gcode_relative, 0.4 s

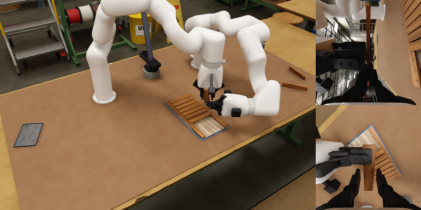R 504 5 179, 1 -1 -100, -57 -82 0, 36. L 548 -5 150, -57 -82 0, 0 0 -100, 4. Camera 1214 -668 900, -67 39 -64, 51 86 -1

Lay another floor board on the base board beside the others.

T1 G91 G1 X-0.3 Y-0.5 Z-4.9
T2 G91 G1 X0.0 Y0.0 Z0.0 A0.0 B0.0 C0.0 S0.0
